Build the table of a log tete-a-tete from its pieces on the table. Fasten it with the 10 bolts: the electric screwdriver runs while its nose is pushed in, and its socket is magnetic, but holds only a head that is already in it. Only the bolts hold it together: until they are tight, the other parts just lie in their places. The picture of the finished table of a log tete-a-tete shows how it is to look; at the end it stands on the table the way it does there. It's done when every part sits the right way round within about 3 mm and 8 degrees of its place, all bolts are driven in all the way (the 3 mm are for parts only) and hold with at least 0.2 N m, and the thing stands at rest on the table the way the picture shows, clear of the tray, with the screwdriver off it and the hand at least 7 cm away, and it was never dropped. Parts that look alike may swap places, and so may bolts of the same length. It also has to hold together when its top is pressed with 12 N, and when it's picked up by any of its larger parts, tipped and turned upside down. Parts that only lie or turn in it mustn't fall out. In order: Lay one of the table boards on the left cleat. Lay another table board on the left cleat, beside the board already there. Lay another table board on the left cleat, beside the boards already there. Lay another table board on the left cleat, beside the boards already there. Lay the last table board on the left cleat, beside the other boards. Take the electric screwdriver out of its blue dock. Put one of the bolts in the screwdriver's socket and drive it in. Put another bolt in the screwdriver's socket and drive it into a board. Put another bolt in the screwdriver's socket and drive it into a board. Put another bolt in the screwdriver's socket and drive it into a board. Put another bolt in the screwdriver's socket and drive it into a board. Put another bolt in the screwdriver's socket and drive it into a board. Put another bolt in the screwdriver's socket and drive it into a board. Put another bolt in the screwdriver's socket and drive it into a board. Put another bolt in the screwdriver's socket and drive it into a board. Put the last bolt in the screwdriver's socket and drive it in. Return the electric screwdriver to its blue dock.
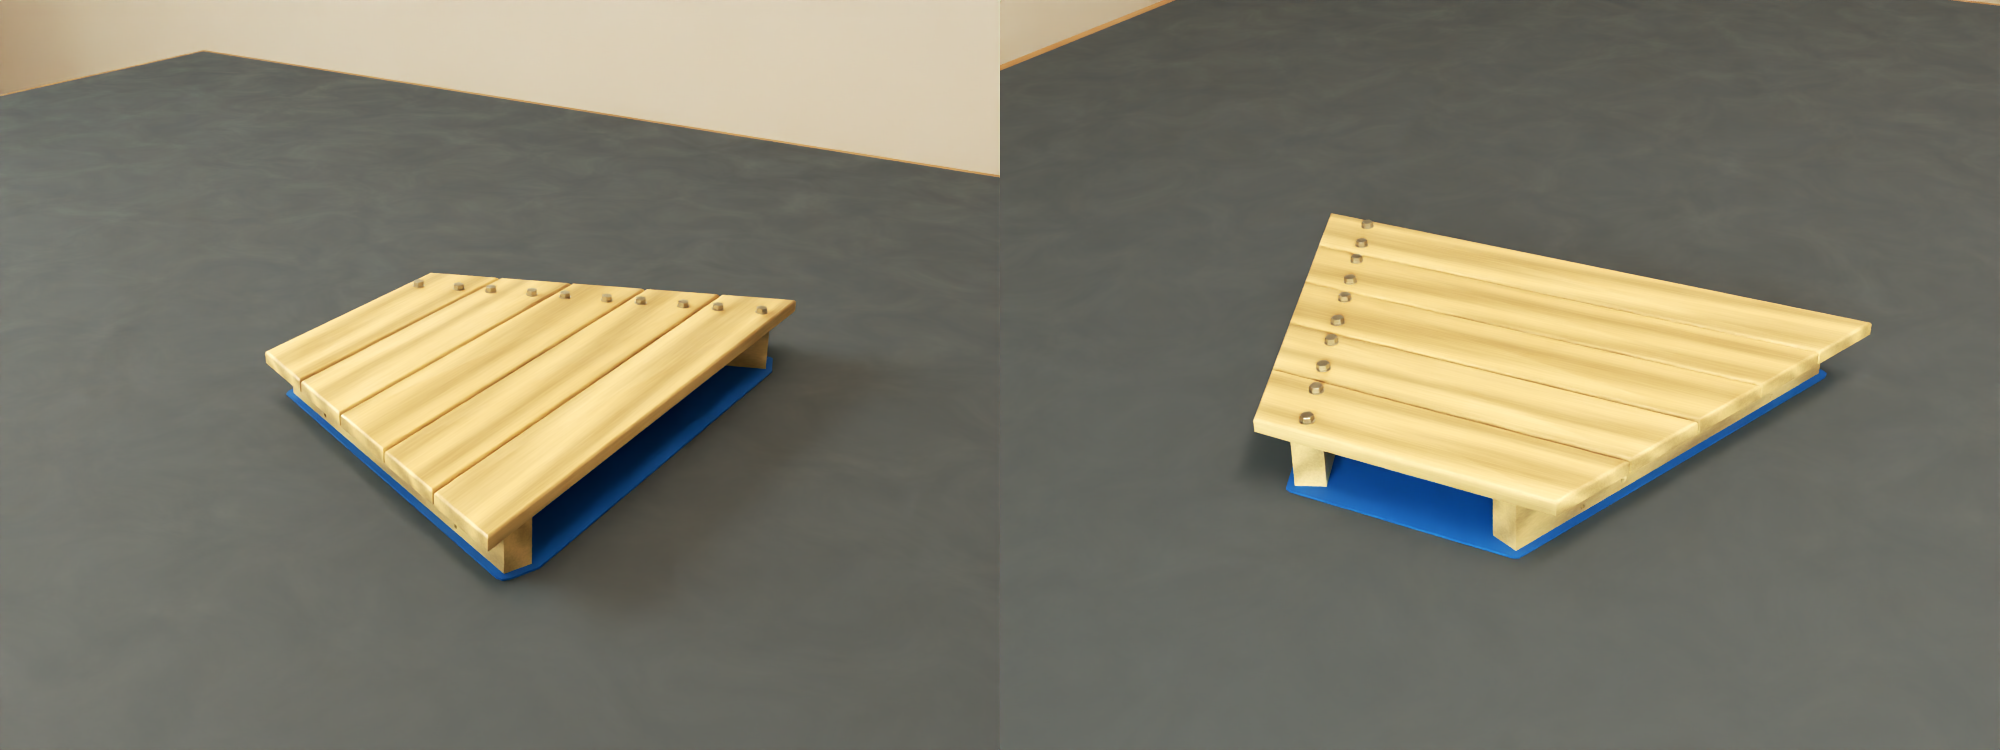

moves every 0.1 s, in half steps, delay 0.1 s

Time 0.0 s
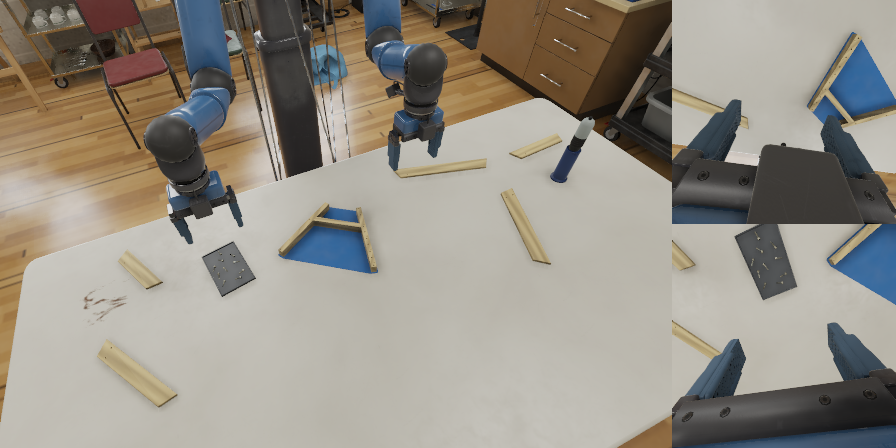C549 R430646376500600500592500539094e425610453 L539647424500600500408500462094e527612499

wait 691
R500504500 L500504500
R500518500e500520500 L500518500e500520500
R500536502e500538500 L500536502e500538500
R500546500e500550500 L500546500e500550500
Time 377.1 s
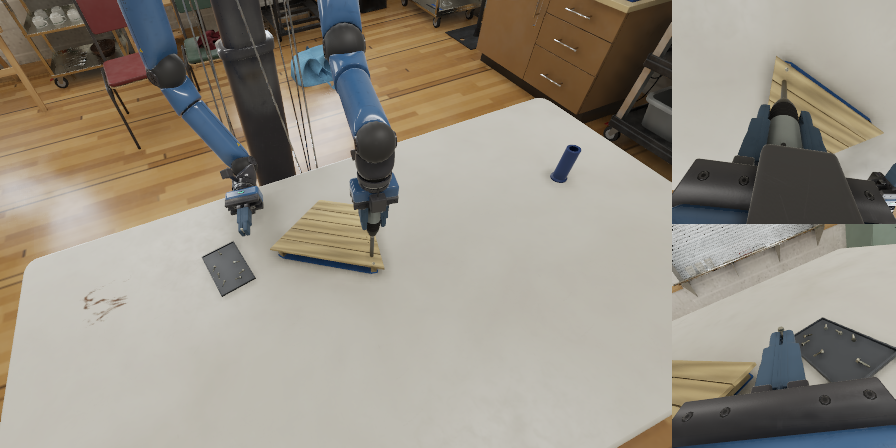C549 R431688408512512401401510489002e383616490 L513666393500600500401500484033e501598471

R502498500495498514500
hold
R500500500500500502500
hold
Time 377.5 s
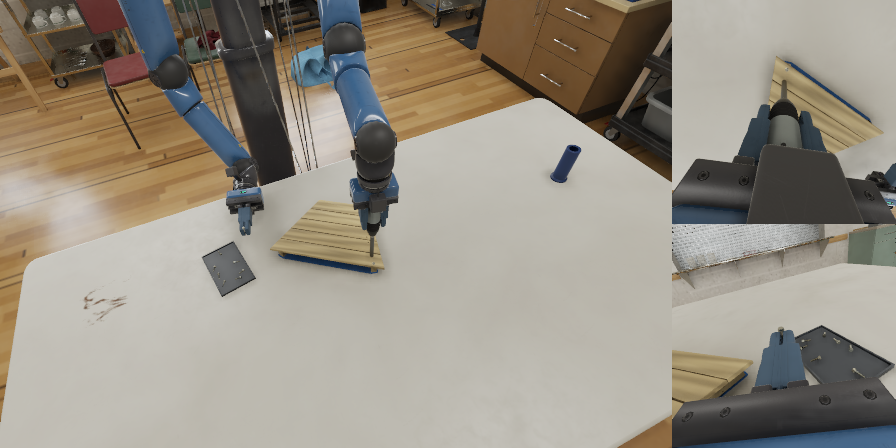C549 R431688408512510401401500488002e385616489 L513666393500600500401500484033e501598471

hold
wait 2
L500500500
L500486500
L498482500
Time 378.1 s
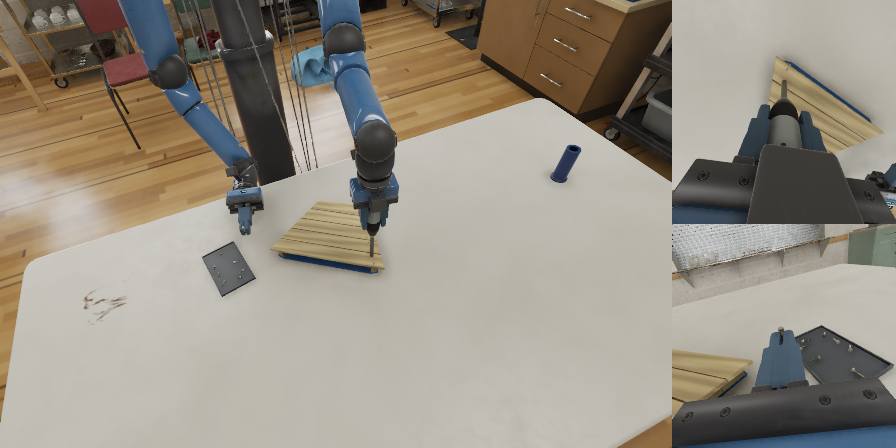C549 R431688408512510401401500488002e385616489 L513665393500600500401500484033e501598471

L498484498
hold
hold
L500498502
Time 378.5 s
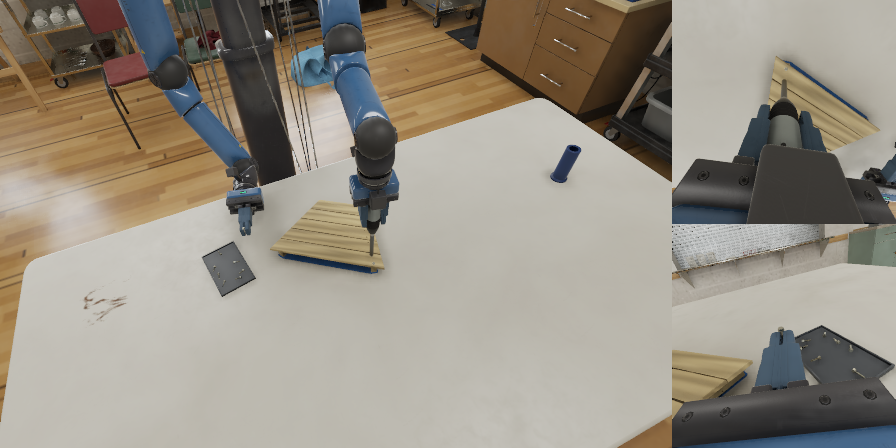C549 R431688408512510401401500488002e385616489 L513663392500600500401500484033e501598471

hold
hold
hold
hold
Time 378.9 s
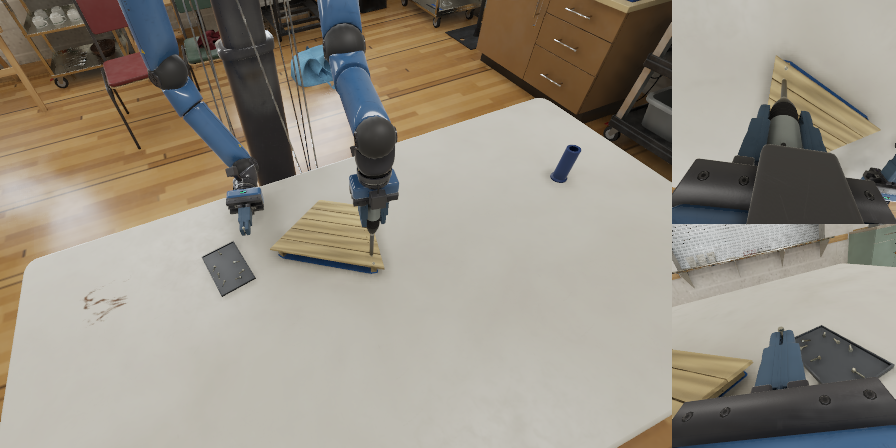C549 R431688408512510401401500488002e385616489 L513663392500600500401500484033e501598471

hold
hold
R500500500
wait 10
L498490502
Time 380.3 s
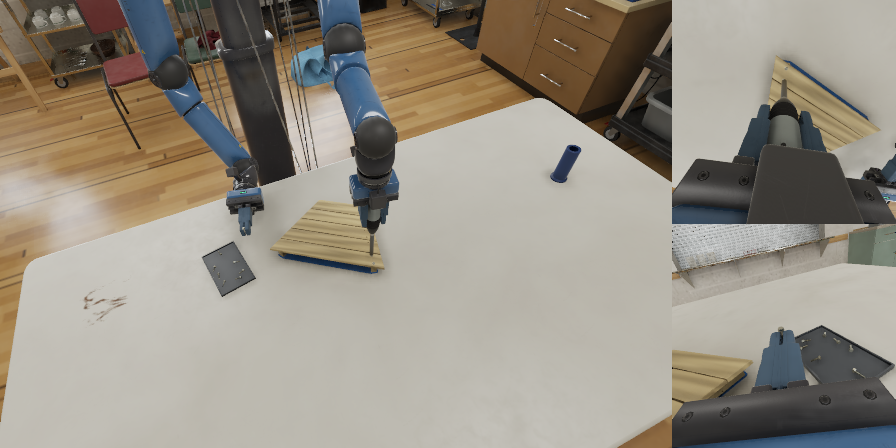C549 R431688408512510401401500488002e385616489 L513663392500600500401500484033e501598471

L494480502
L478474505
L458470510
L435472513
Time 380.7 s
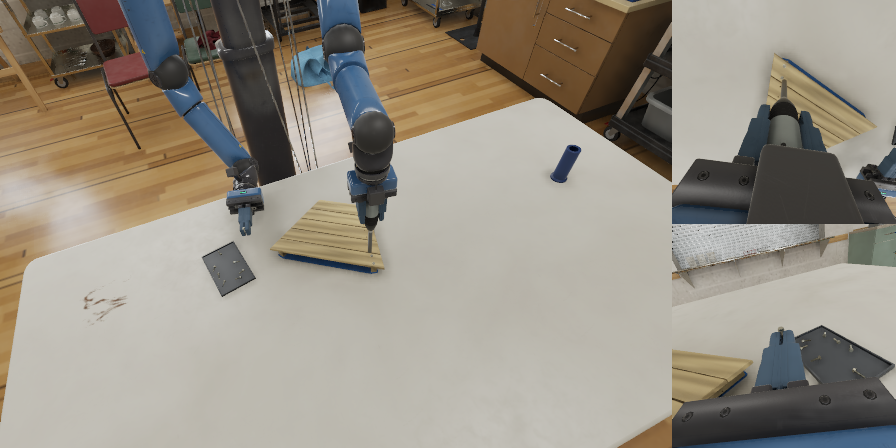C549 R431688408512510401401500488002e385616489 L511660393500600500401500484033e500599472

L415476516
L405480518
L405482518
L405484518
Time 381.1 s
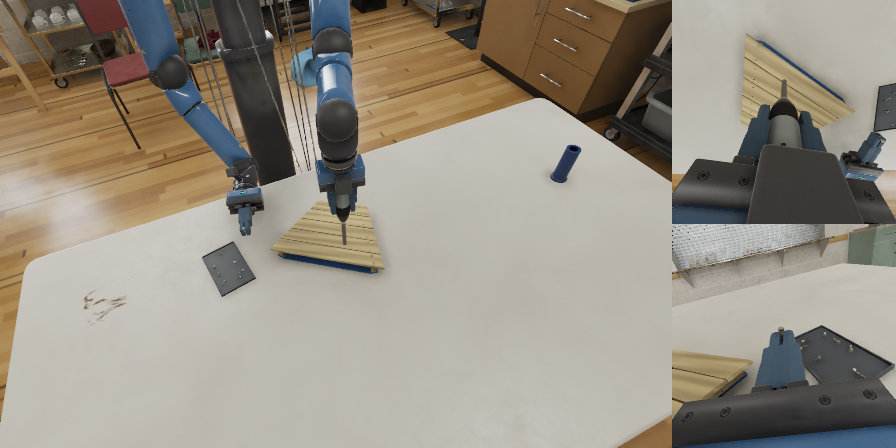C549 R431688408512510401401500488002e385616489 L493655396500600500401500484033e493602476

L405482518
L407482520
L405484520
L405484518
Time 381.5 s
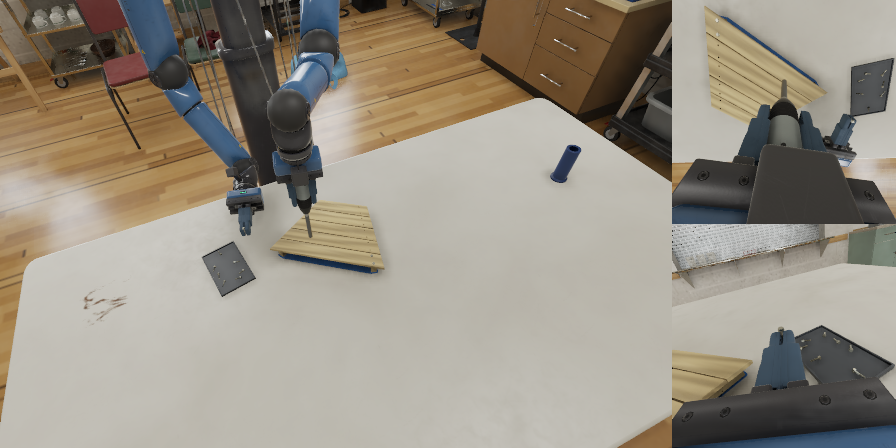C549 R431688408512510401401500488002e385616489 L472651400500600500401500484033e485603478

L407482516
L407480514
L407480514
L415486514
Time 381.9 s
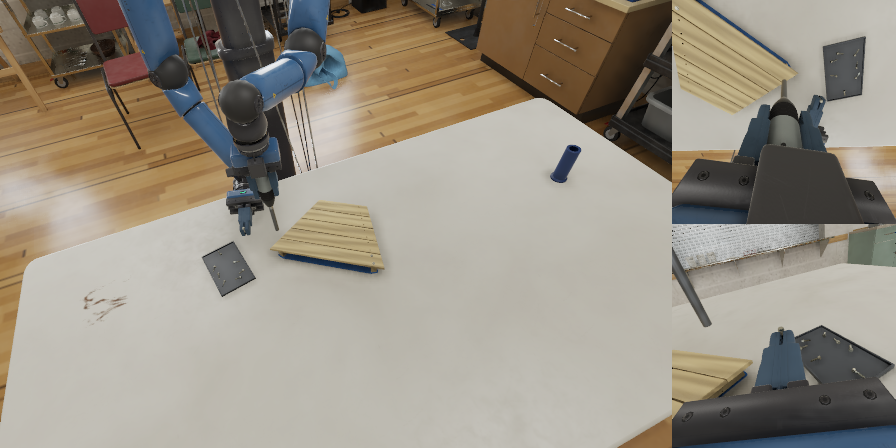C549 R431688408512510401401500488002e385616489 L451648404500600500401500484033e476602479

L425494516
L443498513
L460502510
L476502507
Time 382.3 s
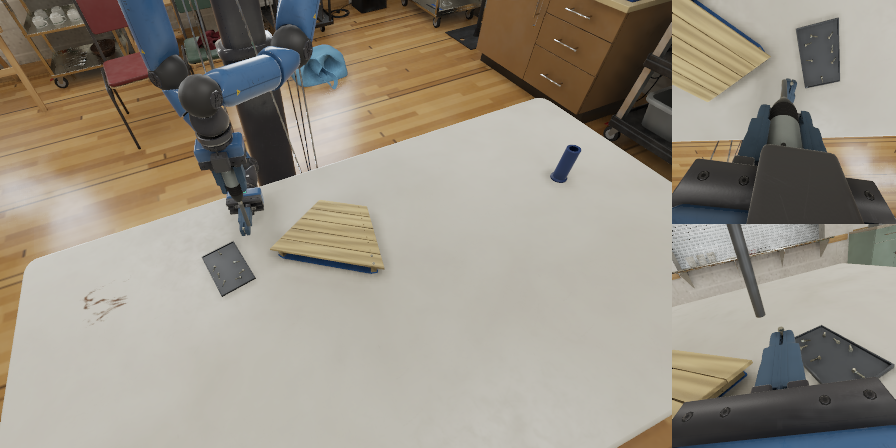C549 R431688408512510401401500488002e385616489 L434646407500600500401500484033e469599478

L488502505
hold
L500498500
hold
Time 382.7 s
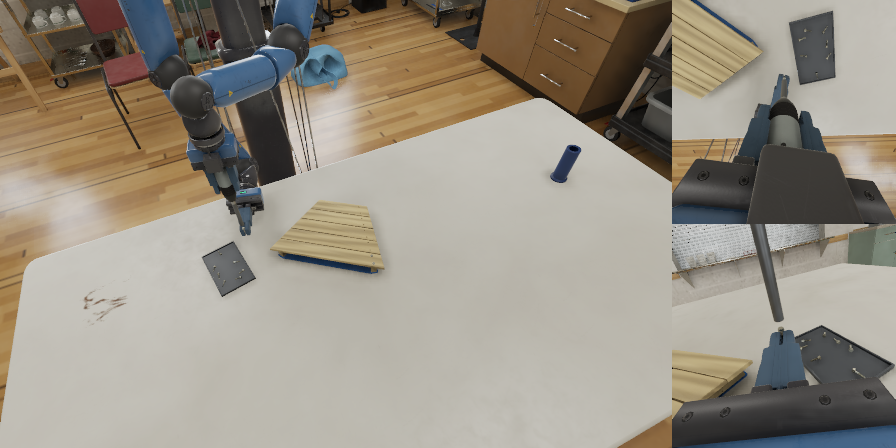C549 R431688408512510401401500488002e385616489 L431647408500600501401500484033e468599478

hold
hold
hold
R500498500
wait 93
L500500500
L500502500
L500504500
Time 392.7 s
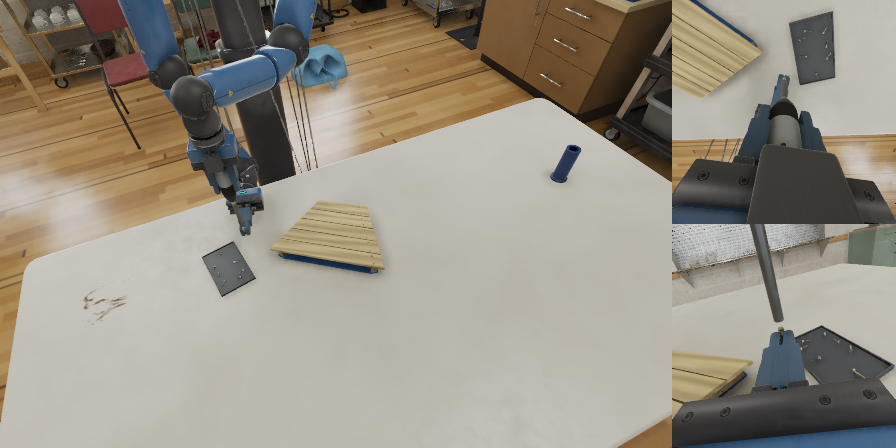C549 R431688408512510401401500488002e385616489 L431648408500600501401500484033e468599478

L500506500
L500506500
L500504500
hold
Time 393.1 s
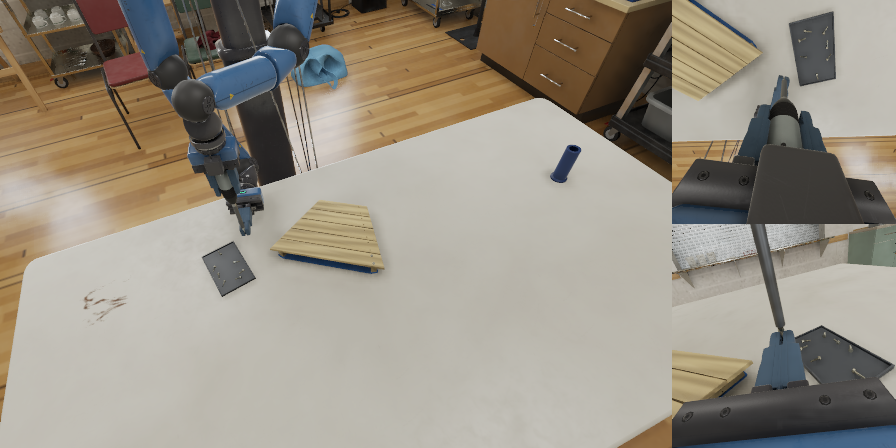C549 R431688408512510401401500488002e385616489 L431649408500600500401500484033e468599478

L500500502
L500500502
L500502502
L500504502
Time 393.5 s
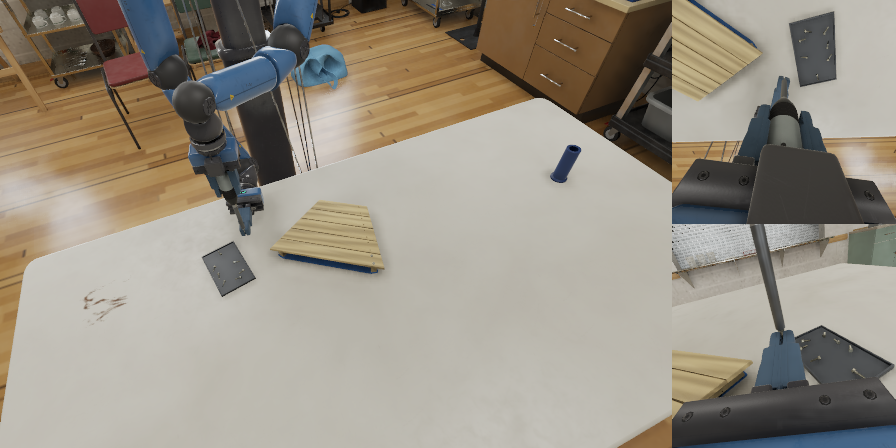C549 R431688408512510401401500488002e385616489 L431650408500600500401500484033e468599478

L500506502
L500508502
L500510502
L500510502
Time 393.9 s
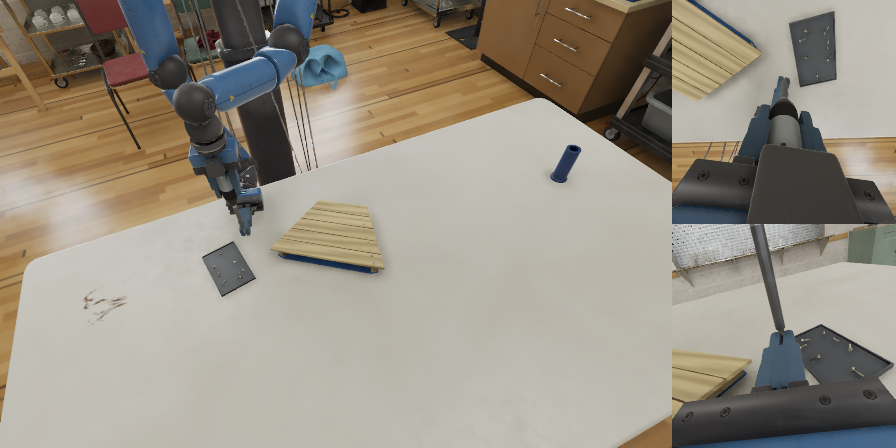C549 R431688408512510401401500488002e385616489 L431651408500600500401500484033e468599478

L500510502
L500510502
hold
L500504502
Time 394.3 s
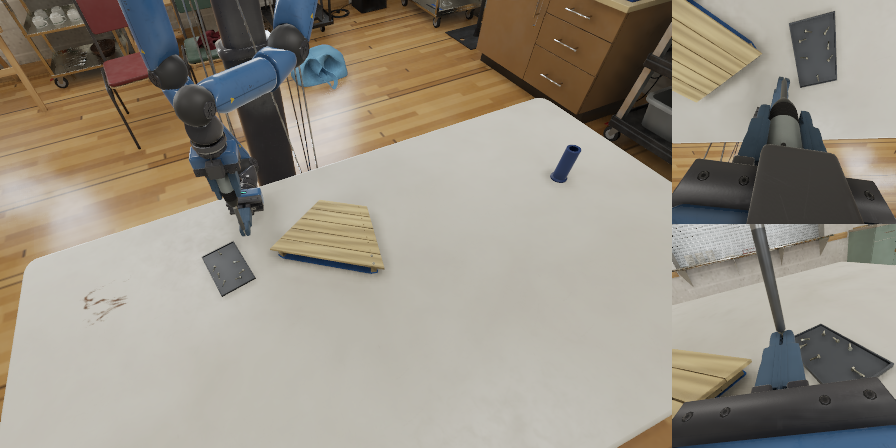C549 R431688408512510401401500488002e385616489 L431652408500600501401500484032e468599478

L500502502
L500500502
L500498502
hold
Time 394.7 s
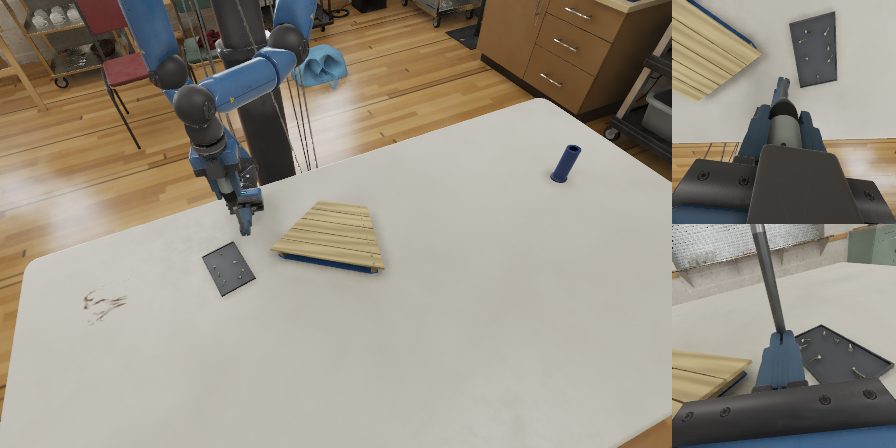C549 R431688408512510401401500488001e385616489 L431651408500600500401500484032e467599478

hold
hold
hold
hold
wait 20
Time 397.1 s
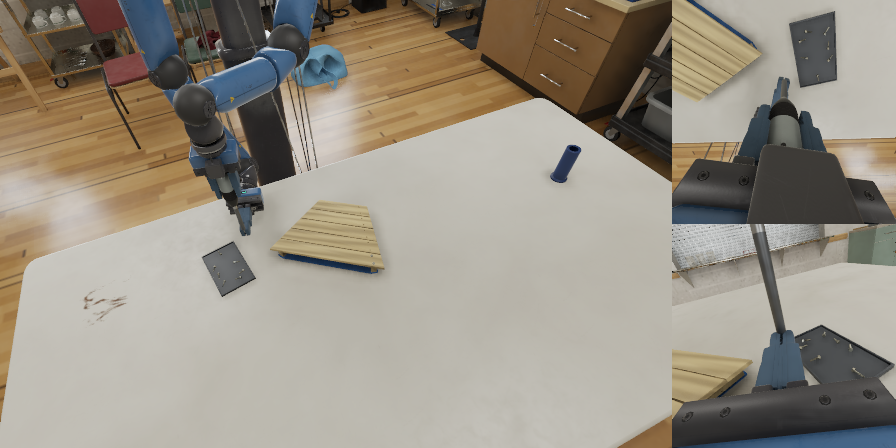C549 R431688408512510401401500488001e385616489 L431651408500600500401500484032e468599478

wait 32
R500498502498500500515
R500498502498500500509
R500498500 L500500500
hold
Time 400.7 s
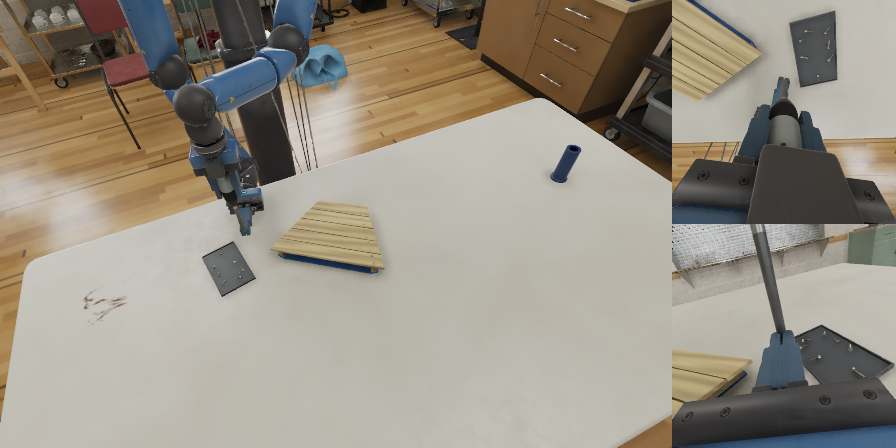C549 R431688408512510401401500488001e385616488 L431651408500600501401500484032e468599478

hold
hold
R500498504
R498498508
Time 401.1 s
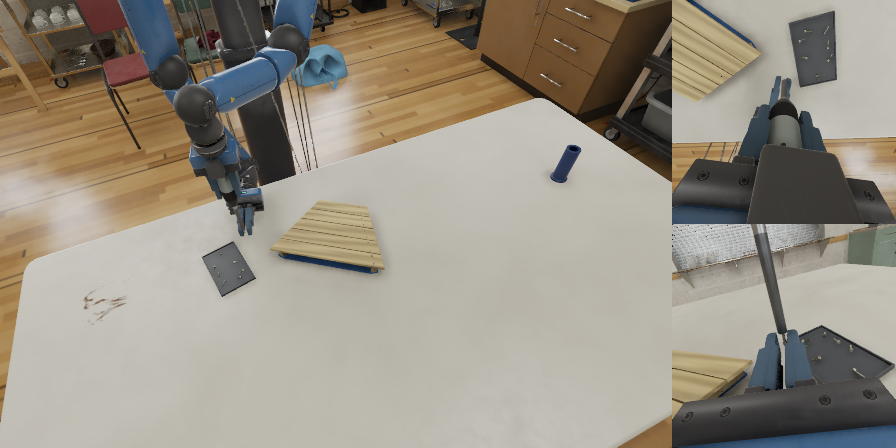C549 R431688408512509401401500488010e385616488 L431651408500600501401500484032e468599478

R499496514
R497494522502500498500
R495492528504500492503 L502498498
R493494526507502482500 L504496500
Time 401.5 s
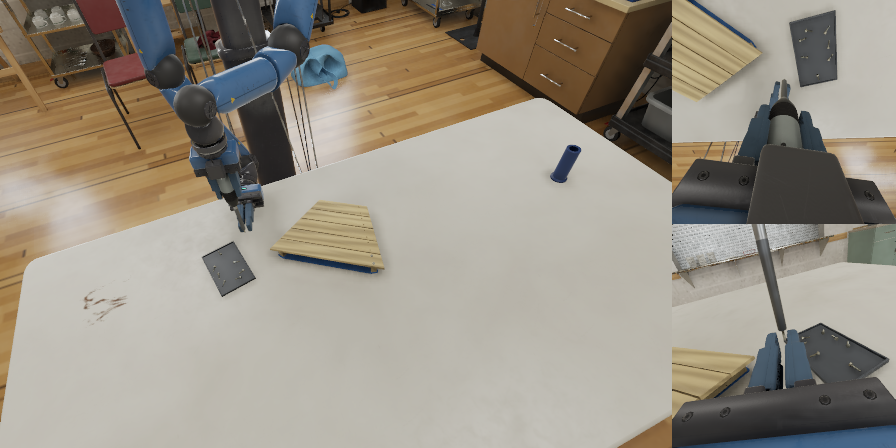C549 R431687412512510401401501488010e383616489 L431651408500600501401500484032e468599478

R495496516513506469500 L516494499
R496502502518508459495 L540494496
R498504490520508453500 L566498491
R497506486522510451500 L584502488
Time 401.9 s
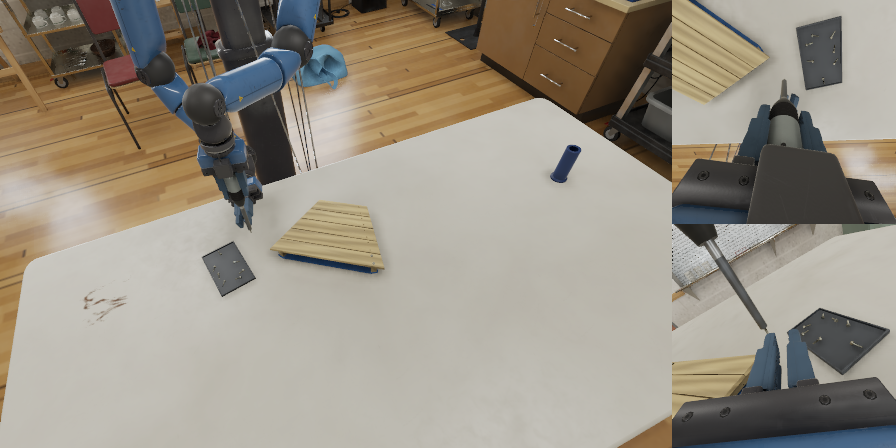C549 R429687414511518402404528494013e376614491 L437651407500600500401500484032e470600479

R499506486524512451500 L594504488
R497506486524514451500 L598504489
R495504484522516451500 L596504490
R495504484522518453500 L596506492
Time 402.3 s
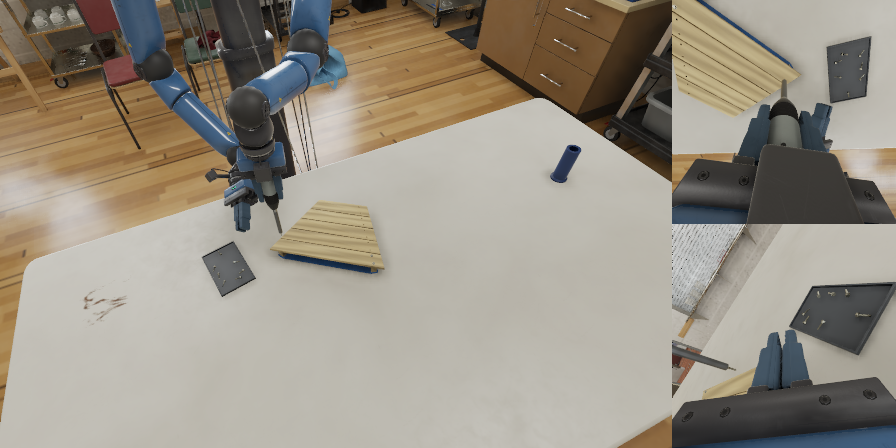C549 R429688410511531406422562511006e374614495 L458652404499600500401499484032e479603480

R495506486524520453500 L598506489
R497506486524522453500 L600508487
R497506486522524455500 L600508487
R497504486522524455500 L598506489
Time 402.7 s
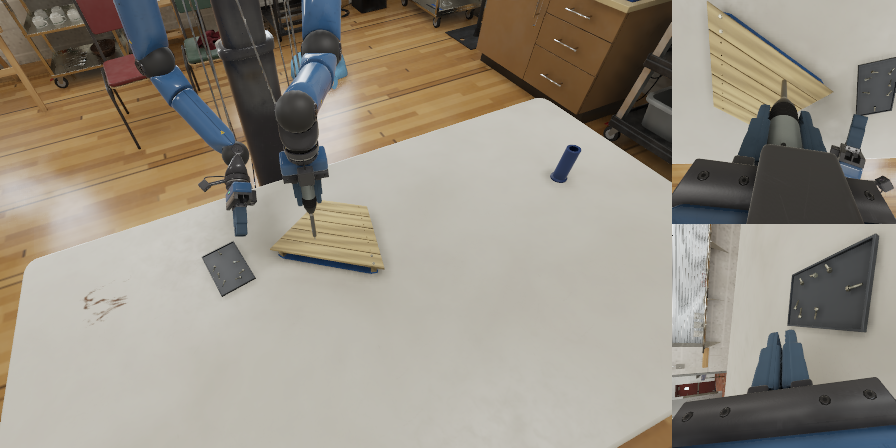C549 R428689407510544411453581535006e374613499 L480654402499600500401499484032e487605481

R497504486522526455500 L598504489
R495504486522528457500 L598506489
R497504486522528459500 L592508488
R495504486522530459500 L578510488
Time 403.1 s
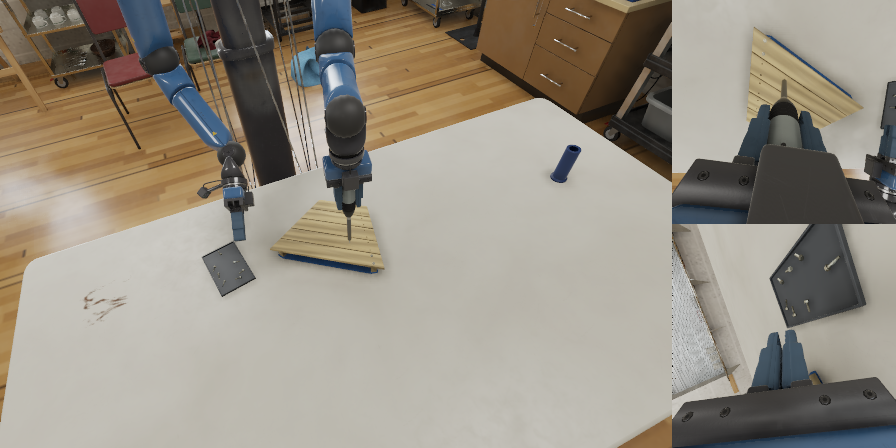C549 R428690403510556418491583555006e377613501 L502656399499600500401499484032e495604479

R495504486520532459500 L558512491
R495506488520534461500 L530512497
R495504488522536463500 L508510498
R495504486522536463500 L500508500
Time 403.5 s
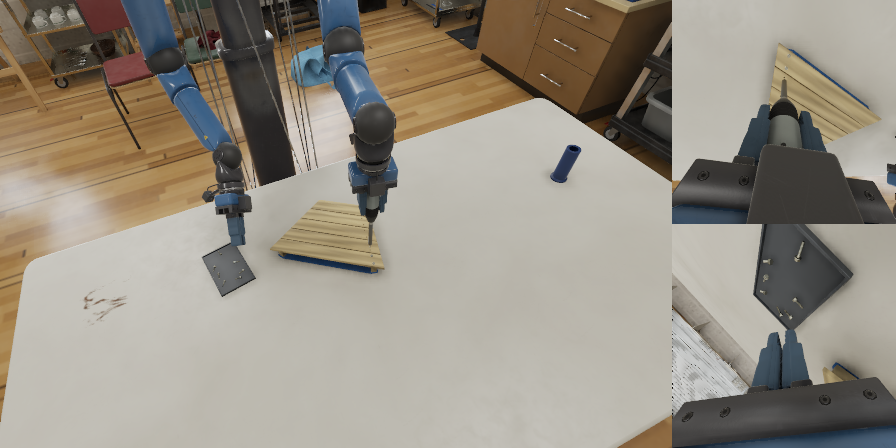C549 R427692400508566425531569565006e380614501 L513660398500600500401500484032e500602477

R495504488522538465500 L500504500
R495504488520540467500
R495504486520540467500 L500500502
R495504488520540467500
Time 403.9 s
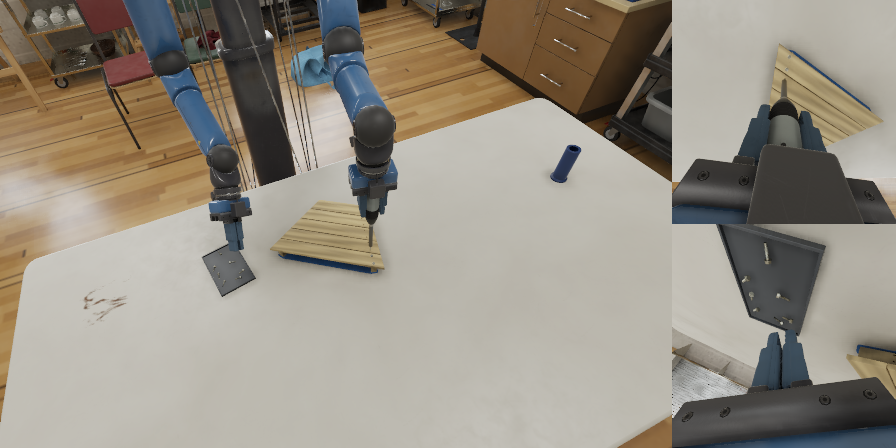C549 R426693397507576435566545560006e384615498 L513661398500600500401500484032e500602476

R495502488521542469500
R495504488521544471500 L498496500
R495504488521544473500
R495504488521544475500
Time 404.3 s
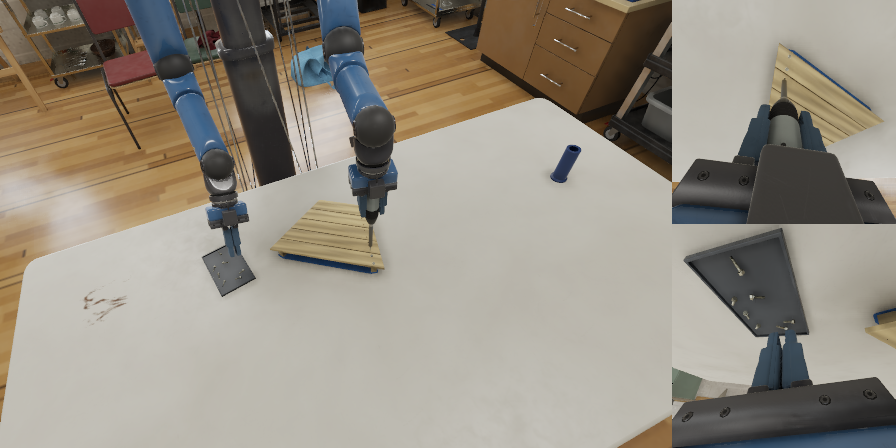C549 R425694394506584446591518538006e387616494 L513661398500600500401500484032e500602477

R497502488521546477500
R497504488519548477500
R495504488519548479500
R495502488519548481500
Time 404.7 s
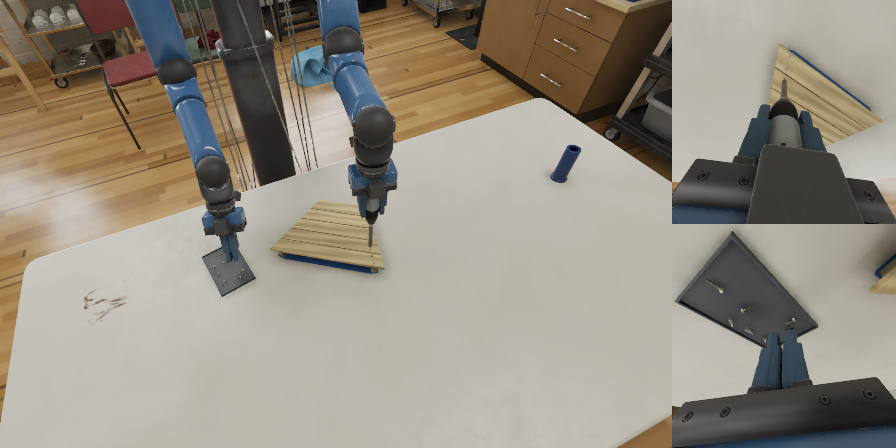C549 R424695391504590457600497504006e391616487 L513661398500600500401500484032e500602477

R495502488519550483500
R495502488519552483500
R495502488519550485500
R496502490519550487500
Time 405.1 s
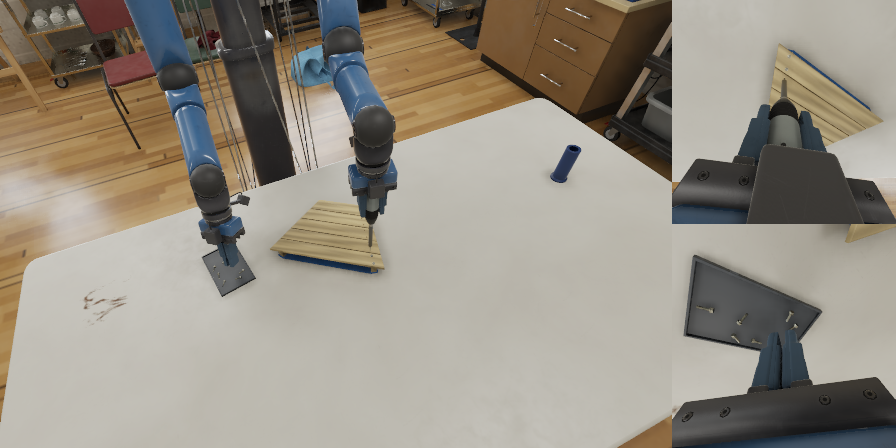C549 R423695389503595470592486464006e394616479 L513661398500600500401500484032e500602477

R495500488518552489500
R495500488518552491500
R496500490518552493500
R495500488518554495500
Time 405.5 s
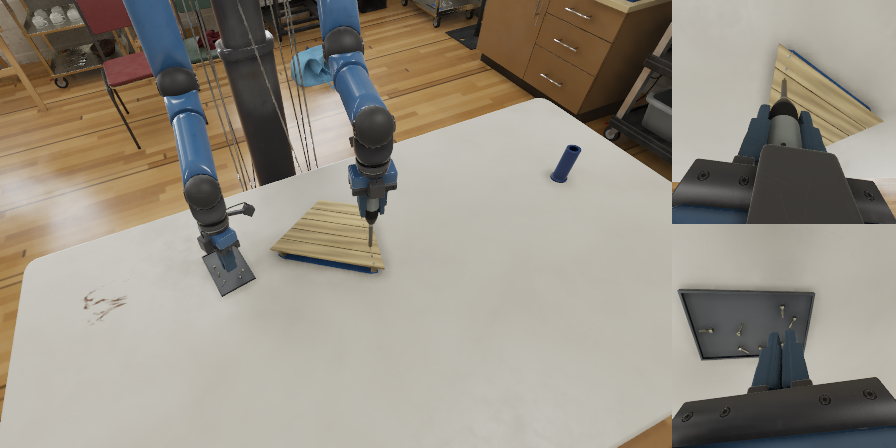C549 R422696386501599483569487429006e397615470 L513661398500600500401500484032e500602477

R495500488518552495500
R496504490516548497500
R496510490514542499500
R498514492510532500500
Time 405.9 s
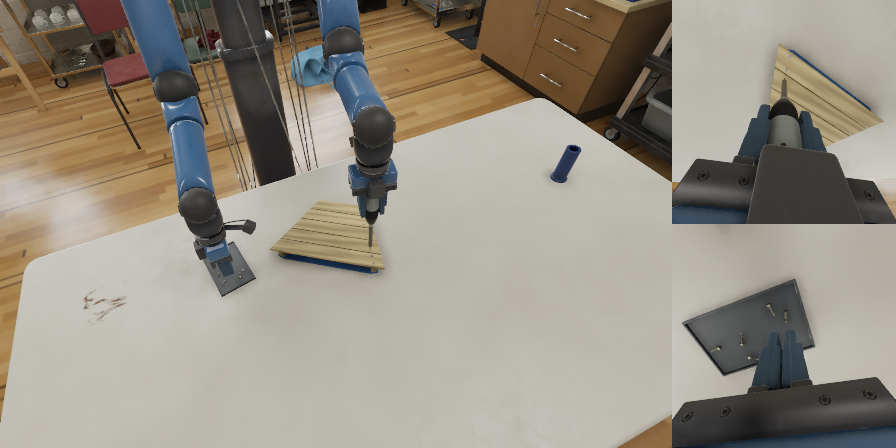C549 R421697384500600496537497407006e399612460 L513661398500600500401500484032e500602477

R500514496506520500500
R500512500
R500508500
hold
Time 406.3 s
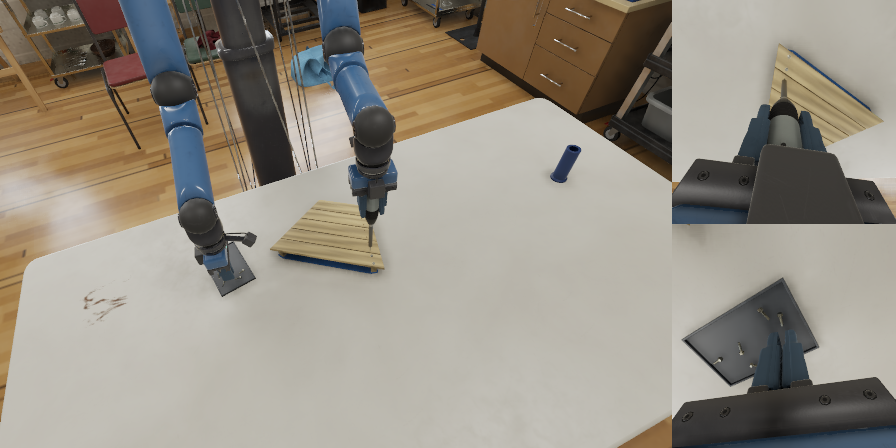C549 R421700383499600501524501403006e401610454 L513661398500600500401500484032e500602477

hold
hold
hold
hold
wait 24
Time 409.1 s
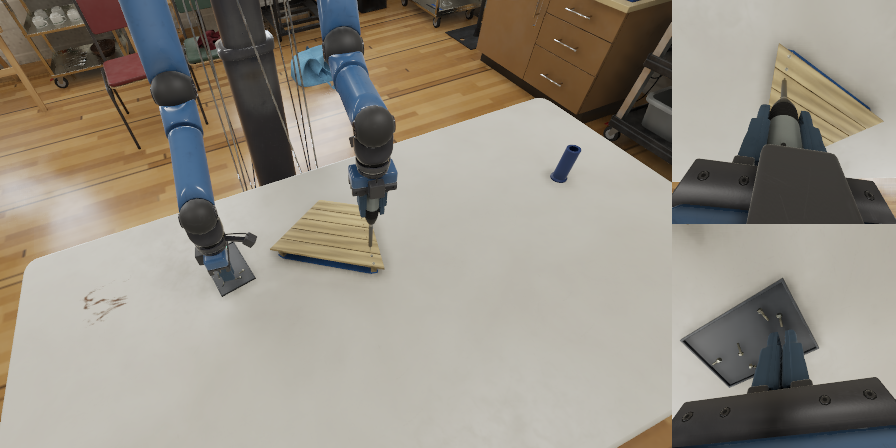C549 R421700383499600500525501403006e401610453 L513661398500600500401500484032e500602477

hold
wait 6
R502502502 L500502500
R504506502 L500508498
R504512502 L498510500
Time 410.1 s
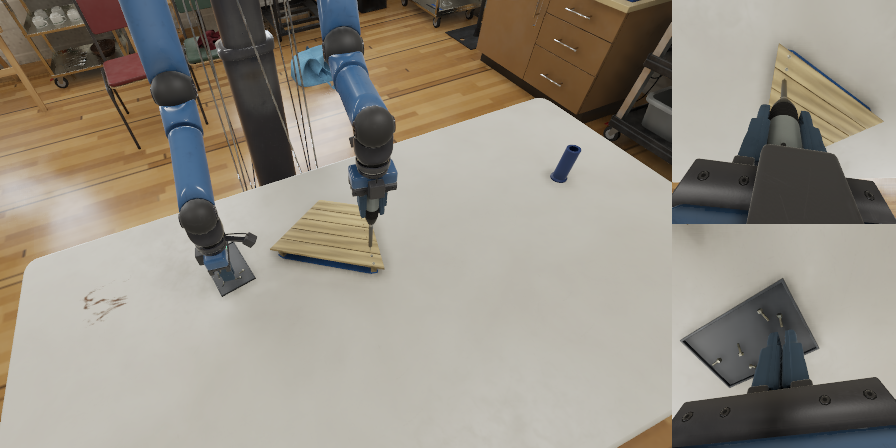C549 R421701383499600500525501403006e401610453 L513661398500600500401500484032e500602476

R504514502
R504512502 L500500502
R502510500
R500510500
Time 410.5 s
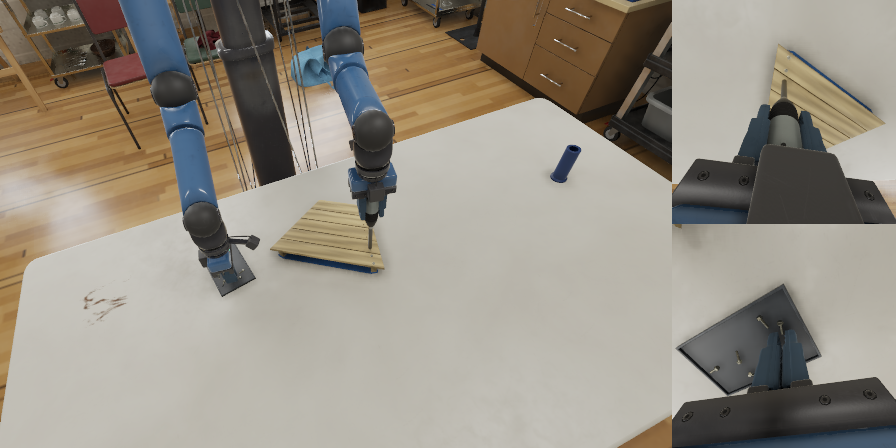C549 R422704383499600501525501403006e402610452 L513663397500600500401500484032e500602476

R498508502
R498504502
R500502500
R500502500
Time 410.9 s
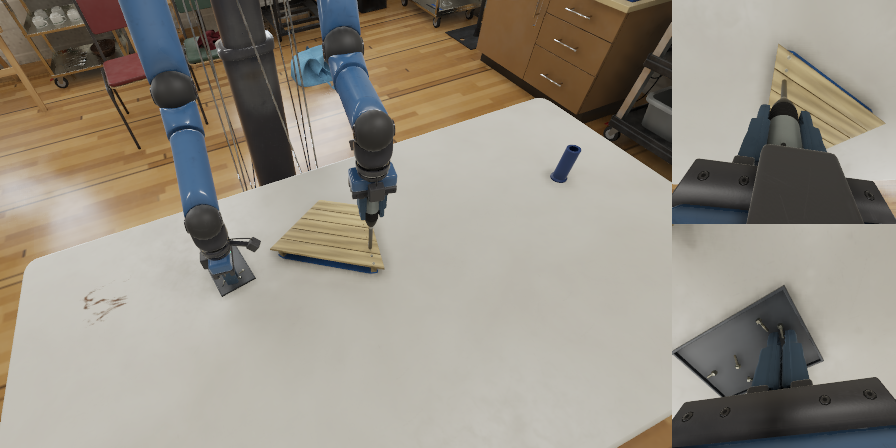C549 R422705383499600501525501403006e402609451 L513663398500600500401500484032e500602476

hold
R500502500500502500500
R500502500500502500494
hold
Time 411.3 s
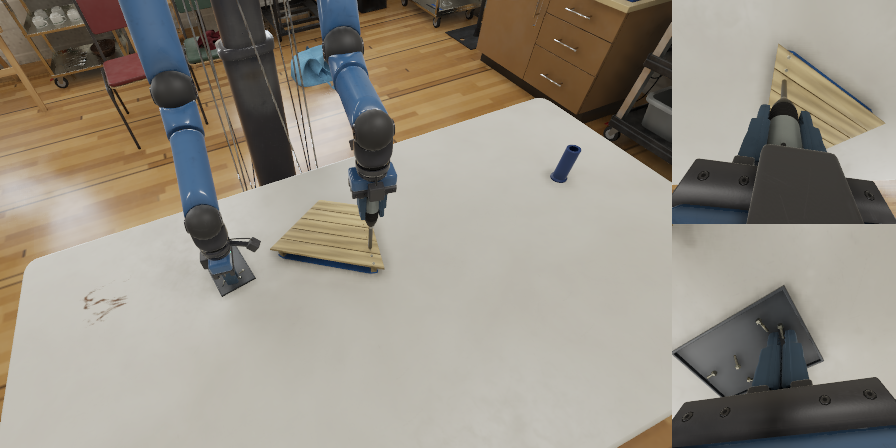C549 R422705383500600500524501403006e402609451 L513663398500600500401500484032e500602477

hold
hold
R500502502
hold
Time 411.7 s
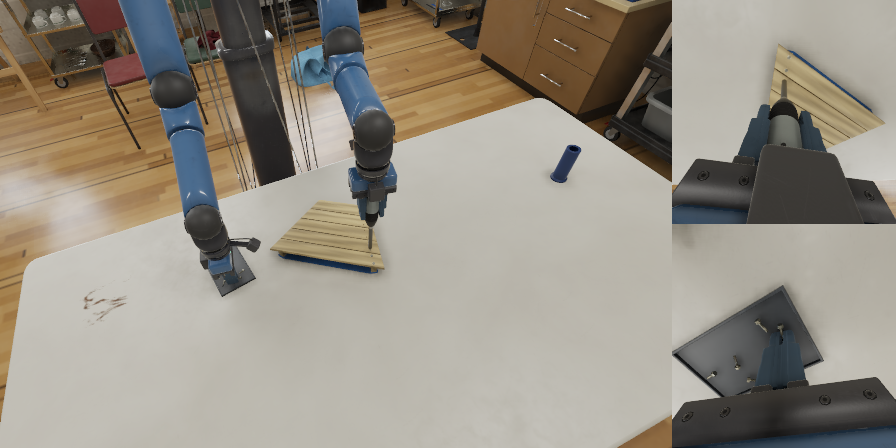C549 R422705383500600500524500403002e402609451 L513663398500600500401500484032e500602477

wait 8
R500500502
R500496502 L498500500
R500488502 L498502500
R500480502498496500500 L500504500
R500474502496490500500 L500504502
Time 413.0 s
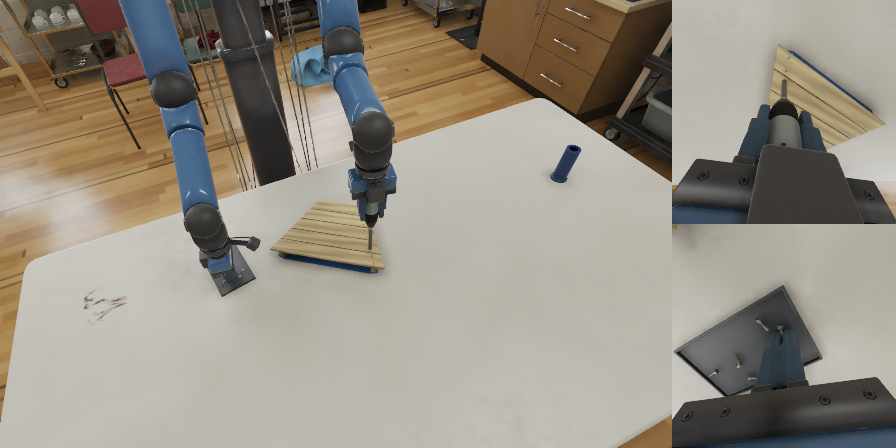C549 R422704383500600500524500403002e402609452 L513664397500600500401500484032e500602476

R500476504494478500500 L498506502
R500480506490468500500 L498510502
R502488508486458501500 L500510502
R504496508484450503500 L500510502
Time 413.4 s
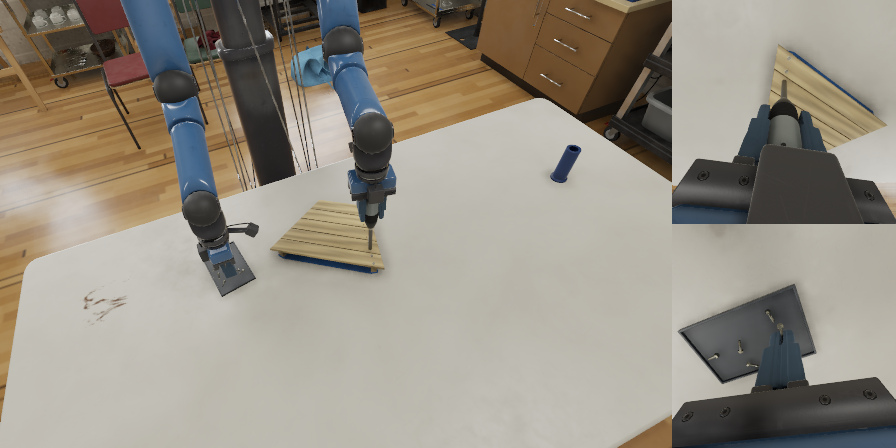C549 R422699384500600494543494410002e400612458 L512664397500600500401500484032e500602476

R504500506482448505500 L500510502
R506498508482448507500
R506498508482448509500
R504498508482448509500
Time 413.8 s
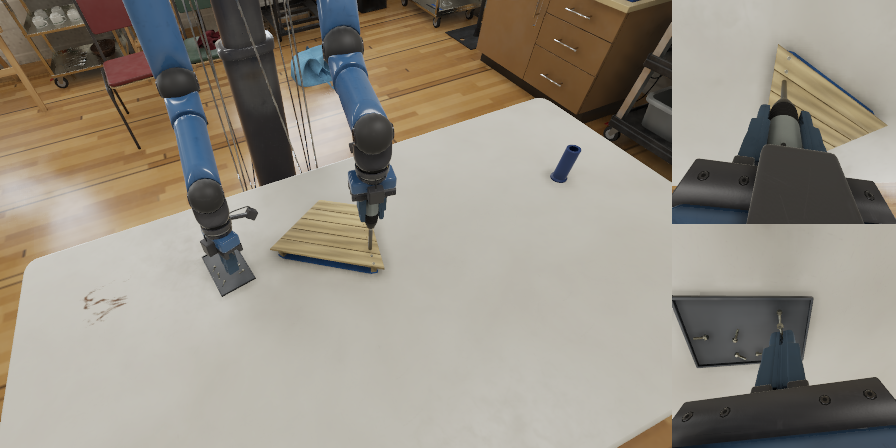C549 R423698386501598480575486436002e398614468 L513665397500600500401500484032e500602476

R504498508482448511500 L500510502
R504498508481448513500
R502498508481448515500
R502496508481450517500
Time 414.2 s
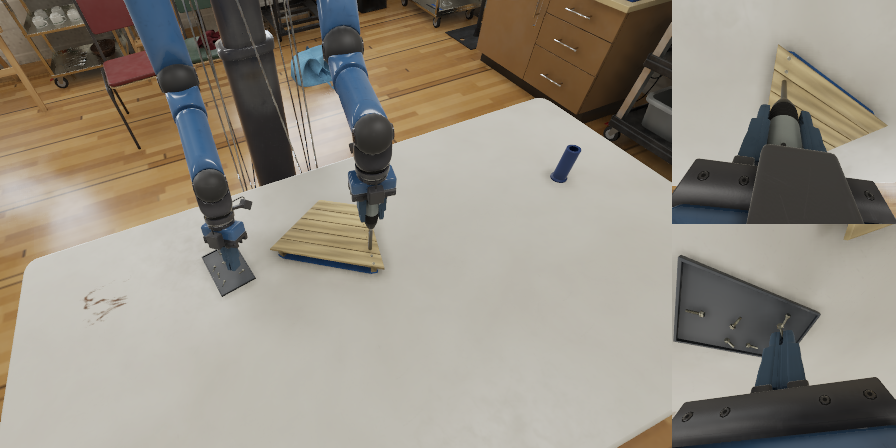C549 R424698388503594467596488473002e395616476 L513665397500600500401500484032e500602476

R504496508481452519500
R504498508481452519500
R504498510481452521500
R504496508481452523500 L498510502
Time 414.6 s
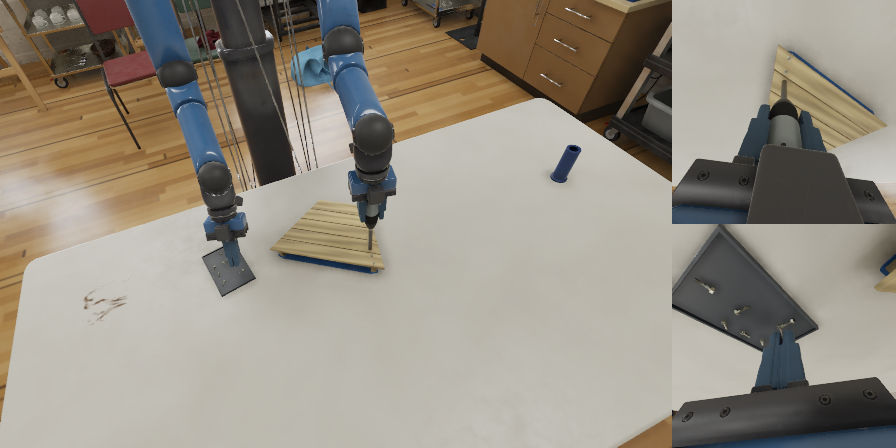C549 R425697390505589455599501512002e392616484 L513665397500600500401500484032e500602476

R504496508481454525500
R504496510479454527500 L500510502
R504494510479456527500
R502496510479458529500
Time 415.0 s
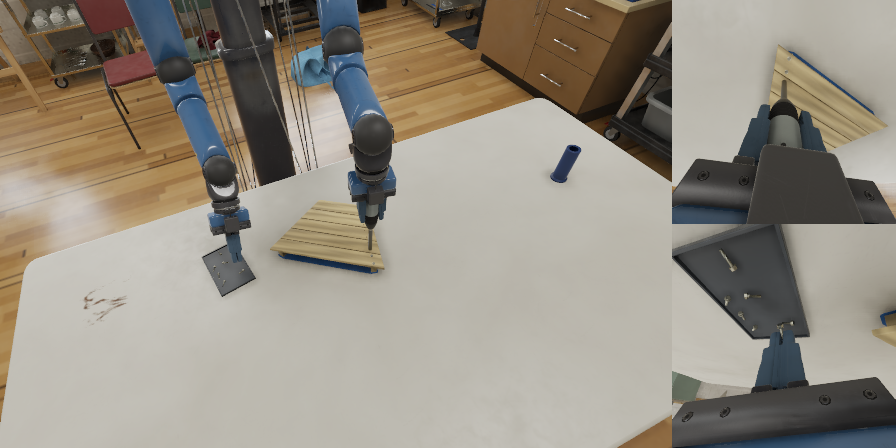C549 R426696392506582444586524545002e389616490 L513665397500600500401500484032e500602476

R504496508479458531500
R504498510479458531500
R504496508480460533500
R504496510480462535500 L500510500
